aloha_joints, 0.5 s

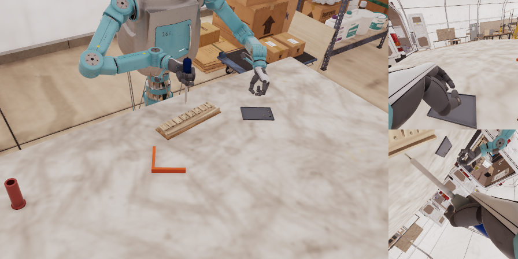R joints 63 52 -88 139 -35 -69 2, 506 -150 234, 94 -33 -2, 33 94 1, 0, tips 37 63 103, 19 34 73, 5 33 72. L joints 30 40 -28 105 45 -43 41, 569 176 91, 18 -57 -80, -98 -2 -20, 0, tips 18 -36 107, 18 -58 108, 6 -43 74. Torso joints 259. Base. Camera 1548 -922 1060, -61 47 -64, 57 82 6
[0.517, 0.693, -0.483, 1.826, 0.786, -0.751, 0.718, 0.00, 0.018, -0.036, 0.107, 0.018, -0.058, 0.108, 0.006, -0.043, 0.074, 1.094, 0.910, -1.533, 2.419, -0.610, -1.196, 0.036, 0.00, 0.037, 0.063, 0.103, 0.019, 0.034, 0.073, 0.005, 0.033, 0.072, 0.259, 0.000, 0.000, 0.000]

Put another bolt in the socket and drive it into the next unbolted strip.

[0.707, 0.439, -0.585, 1.695, 0.194, -1.285, 0.967, 0.00, 0.018, -0.036, 0.107, 0.018, -0.058, 0.108, 0.006, -0.043, 0.074, 1.013, 1.073, -1.578, 2.368, -0.800, -1.069, 0.228, 0.00, 0.035, 0.066, 0.102, 0.022, 0.046, 0.055, 0.006, 0.044, 0.056, 0.258, 0.000, 0.000, 0.000]
